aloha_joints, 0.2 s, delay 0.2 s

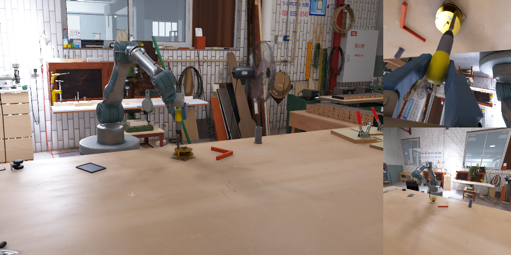R joints -11 29 85 32 96 -137, 481 216 213, -52 43 -74, -61 -79 -3, 33. Torso joints 5. Base. Camera 2053 -430 534, -89 41 -22, 42 91 1
[-0.184, 0.498, 1.478, 0.558, 1.680, -2.395, 0.37, 0.005, 0.000, 0.000, 0.000]

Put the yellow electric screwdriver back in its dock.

[-0.191, 0.482, 1.454, 0.568, 1.708, -2.358, 0.00, 0.005, 0.000, 0.000, 0.000]
